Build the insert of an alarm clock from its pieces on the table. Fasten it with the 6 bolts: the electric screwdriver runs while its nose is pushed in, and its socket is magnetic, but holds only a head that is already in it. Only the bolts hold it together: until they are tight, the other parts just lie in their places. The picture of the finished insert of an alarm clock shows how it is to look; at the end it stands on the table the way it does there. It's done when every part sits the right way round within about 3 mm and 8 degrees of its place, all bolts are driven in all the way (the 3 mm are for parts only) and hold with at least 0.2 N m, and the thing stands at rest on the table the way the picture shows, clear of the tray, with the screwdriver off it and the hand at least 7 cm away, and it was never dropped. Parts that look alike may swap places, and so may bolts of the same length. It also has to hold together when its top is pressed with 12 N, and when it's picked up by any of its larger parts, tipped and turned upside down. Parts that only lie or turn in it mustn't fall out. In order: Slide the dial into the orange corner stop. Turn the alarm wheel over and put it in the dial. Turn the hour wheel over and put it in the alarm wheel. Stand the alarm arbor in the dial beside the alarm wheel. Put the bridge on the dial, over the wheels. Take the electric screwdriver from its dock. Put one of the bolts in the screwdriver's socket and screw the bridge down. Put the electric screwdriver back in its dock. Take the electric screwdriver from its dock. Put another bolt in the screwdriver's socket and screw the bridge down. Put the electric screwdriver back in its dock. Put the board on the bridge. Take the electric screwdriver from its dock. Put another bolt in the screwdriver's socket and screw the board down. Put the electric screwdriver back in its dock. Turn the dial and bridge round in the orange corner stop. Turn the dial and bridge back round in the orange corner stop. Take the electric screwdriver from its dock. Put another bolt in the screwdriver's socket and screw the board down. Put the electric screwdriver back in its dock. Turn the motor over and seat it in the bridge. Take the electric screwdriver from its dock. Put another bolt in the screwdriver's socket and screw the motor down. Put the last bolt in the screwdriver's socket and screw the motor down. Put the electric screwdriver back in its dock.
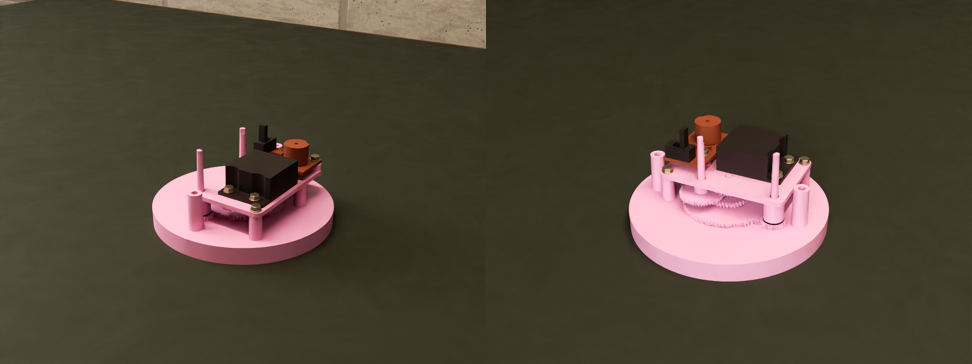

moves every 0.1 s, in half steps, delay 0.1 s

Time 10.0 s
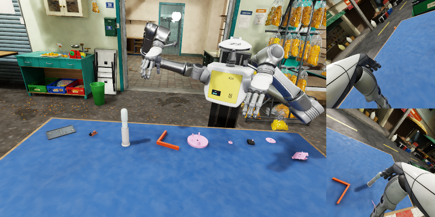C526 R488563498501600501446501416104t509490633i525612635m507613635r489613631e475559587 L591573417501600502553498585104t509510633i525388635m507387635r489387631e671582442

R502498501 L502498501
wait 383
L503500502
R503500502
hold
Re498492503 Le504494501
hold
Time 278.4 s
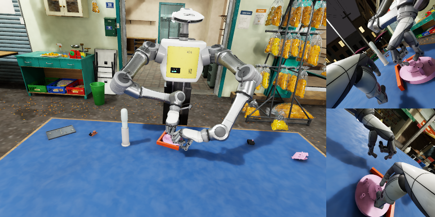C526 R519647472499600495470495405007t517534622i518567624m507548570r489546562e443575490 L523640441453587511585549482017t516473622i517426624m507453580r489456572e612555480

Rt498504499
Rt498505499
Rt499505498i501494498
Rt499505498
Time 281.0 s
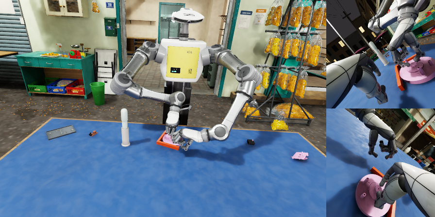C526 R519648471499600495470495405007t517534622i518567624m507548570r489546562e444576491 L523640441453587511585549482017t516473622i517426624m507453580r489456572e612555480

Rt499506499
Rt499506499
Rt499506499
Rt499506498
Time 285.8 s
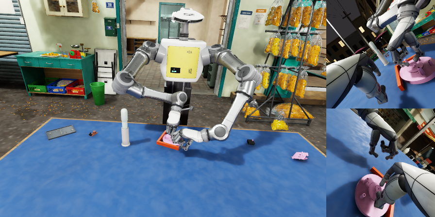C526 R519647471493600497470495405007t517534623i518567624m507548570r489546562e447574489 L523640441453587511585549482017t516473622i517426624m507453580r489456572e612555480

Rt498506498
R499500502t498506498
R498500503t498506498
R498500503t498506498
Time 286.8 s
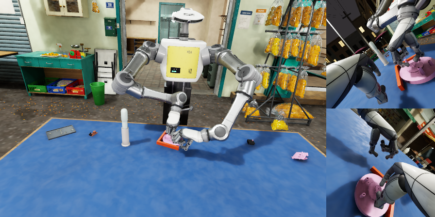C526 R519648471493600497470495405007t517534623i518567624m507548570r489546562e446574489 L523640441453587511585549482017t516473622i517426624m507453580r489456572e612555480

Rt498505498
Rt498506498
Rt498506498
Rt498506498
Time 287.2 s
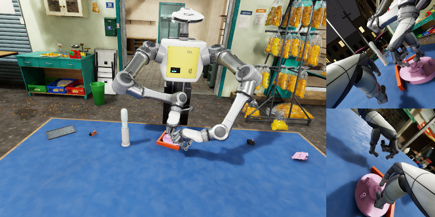C526 R519648471493600497470495405007t517534622i518567624m507548570r489546562e446575489 L523640441453587511585549482017t516473622i517426624m507453580r489456572e612555480

Rt498506498
Rt498506498
Rt498506498
Rt498506498
Rt498506498
Rt498506498
Rt498506498
Rt498506498
Rt498506498
Rt498506498
Rt498506498
Rt498506498
Rt498506498
Rt498506498
Rt498506498
Rt498506498
Rt498506498
Rt498506498
Rt498506498
Rt498506498
Rt498506498
Rt498506498
Rt498506498
Rt498506498
Rt498506498
Rt498506498
Rt498506498
Rt498506498
Rt498506498
Rt498506498
Rt498506498
Rt498506498
Rt498506498
Rt498506498
Rt498506498
Rt498506498
Rt498506498
Rt498506498
Rt498506498
Rt498506498
Rt498506498
Rt498506498
R499500502t498506498
R499502502t498506498
R499504502t498506498
Rt498506498
R500502503t498506498
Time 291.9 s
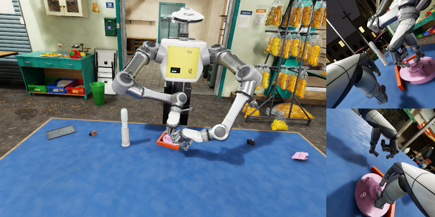C526 R519649471493600497470495405007t517534622i518567624m507548570r489546562e446575489 L523640441453587511585549482017t516473622i517426624m507453580r489456572e612555480

R500504503t498506498
Rt498506498
Rt498506498
Rt498506498
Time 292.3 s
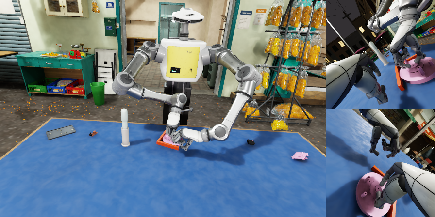C526 R519650471493600497470495405007t517534622i518567624m507548570r489546562e446576490 L523640441453587511585549482017t516473622i517426624m507453580r489456572e612555480

Rt498506498
R499498502t498506498
Rt498506498
Rt498506498
Rt498506498
Rt498506498
Rt498506498
Rt498506498
Rt498506498
Rt498506498
Rt498506498
Rt498506498
Rt498506498
Rt498506498
Rt498506498
Rt498506498
Rt498506498
Rt498506498
Rt498506498
Rt498506498
Rt498506498
Rt498506498
Rt498506498
Rt498506498
Rt498506498
Rt498506498
Rt498506498
Rt498506498
Rt498506498
Rt498506498
Rt498506498
Rt498506498
Rt498506498
Rt498506498
Rt498506498
Rt498506498
Rt498506498
Rt498506498
Rt499503499i500497499
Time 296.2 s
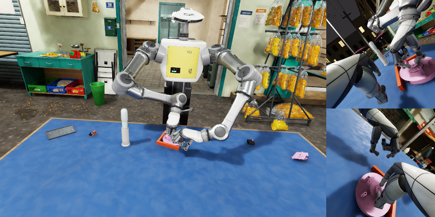C526 R519650471493600497470495405007t517534622i518567624m507548570r489546562e446576490 L523640441453587511585549482017t516473622i517426624m507453580r489456572e612555480

Rt500501500i500499500
Rt500499500i500501500
hold
Rt500498500i500502500
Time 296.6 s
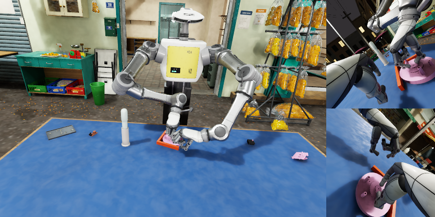C526 R519650471493600497470495405008t517534623i518567624m507548570r489546562e446576490 L523640441453587511585549482017t516473622i517426624m507453580r489456572e612555480

Rt499496500i499504500m500499504r500499503
Rt499495500i499505500m500500506r500499505
Rm500499508r500499506
Rm500500506r500499505
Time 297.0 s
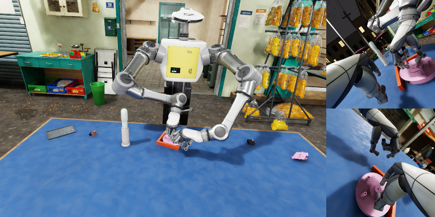C526 R519650471493600497470495405014t516529623i518572624m507547575r489545566e446576490 L523640441453587511585549482017t516473622i517426624m507453580r489456572e612555480

Rr500498504
Rm500500502r500499503
Ri500500499
hold
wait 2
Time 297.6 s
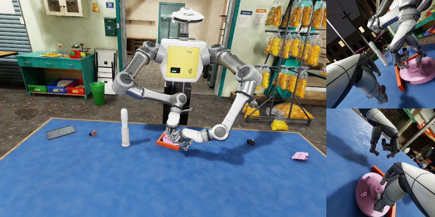C526 R519650471493600497470495405016t516528623i517573623m507547580r489544571e446576490 L523640441453587511585549482017t516473622i517426624m507453580r489456572e612555480

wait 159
R499496502
R499494502
R499486502
R500474503
R500458503e500476493
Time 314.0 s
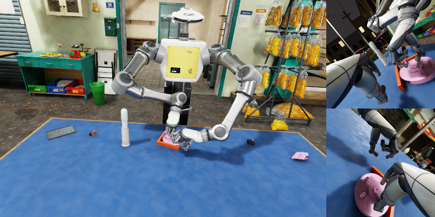C526 R519648471493600497470495405016t516528623i517573623m507547580r489544571e446575490 L523640441453587511585549482017t516473622i517426624m507453580r489456572e612555480

R498446499
R490440490
R474436477e472448495
R461436465 L494498505t500497500i500503500
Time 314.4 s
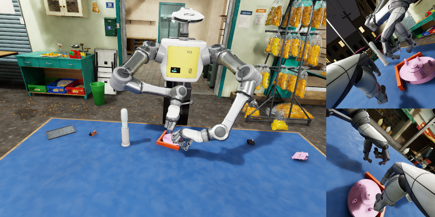C526 R517636470494600497470495405016t516528623i517573623m507547580r489544571e444569488 L523640441452587511585549482017t516473622i517426624m507453580r489456572e612555480

R448434452 L481500513502496497500t501495500i501505500
R442434447 L464500526507492493500i501505500
R437436444e442434520 L444498541510490490500t501495500i501505500
R437434444 L427498552512486486500t500499500i500501500
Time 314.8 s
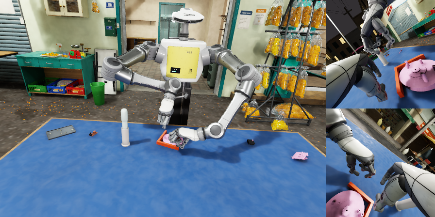C526 R506622459494600497470495405016t516528623i517573623m507547580r489544571e432556490 L518640444455589512588546487010t517468622i518430624m507453580r489456572e611554479

R439434445 L420502559515484486500t500496499i500504498m500500498r500500498
R439436445 L415502562515482486500t500495499i500505498m500500496r500500497
R435440447 L415504562515482486500t500495499r500500497
R429448455e457454533 L416504561516482484500t500497499m500500497r500500497
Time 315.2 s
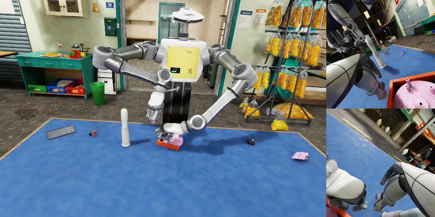C526 R492609446494600497470495405016t516528623i517573623m507547580r489544571e421543496 L500641456463591517593537503003t517463621i519435622m507453577r489456569e606553478

R422456468 L416504564516482484500t500502501i500498502m500500502r500500503
R414468476 L415500565515482486500
R407482479 L415500565515484486500r500500503
R404484477 L414496560515484486500m500500502
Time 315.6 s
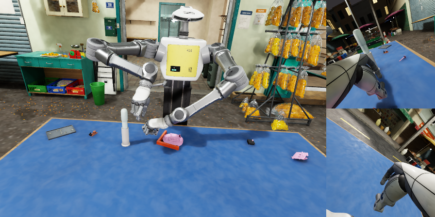C526 R474601439494600497470495405016t516528623i517573623m507547580r489544571e410534505 L482643470471592525595524519004t517464622i519434624m507453578r489457571e596558479

R400488479e459482552 L419500560515482486500m500500502
R401492484 L420504561515482486500
R406498491 L419502560515482486500
R413514502 L418500558513482485500
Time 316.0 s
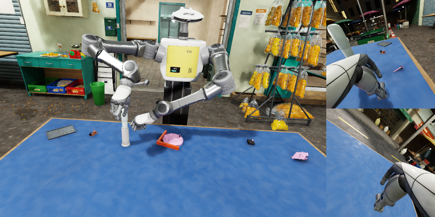C526 R453599434494600497470495405016t516528623i517573623m507547580r489544571e399531517 L464644482478592533594510533005t517464622i519434624m507453580r489457571e583565480

R420534520499502502500 L425504555512484486500
R427550534 L441504546510486490500
R431560540e473514549 L458502536507490493500
R431562542 L474500523505494496500
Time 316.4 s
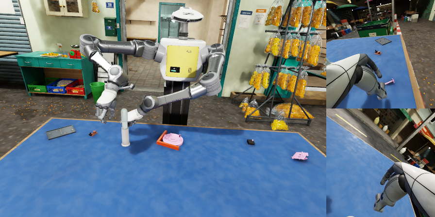C526 R435608439493600497470495405016t516528623i517573623m507547580r489544571e392532529 L449645493483590540590498544005t517464622i519434624m507453580r489457571e567569485

R429560543 L490498510
R432550538
R447542531
R463530521
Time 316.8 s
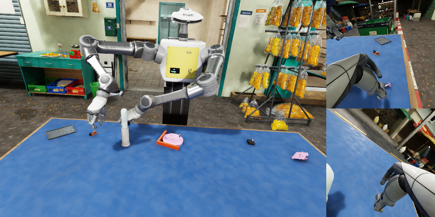C526 R420621447493600497470495405016t516528623i517573623m507547580r489544571e387535540 L446645495483590541589496545005t517464622i519434624m507453580r489457571e563570486

R479516512
R493504507
hold
R502496501
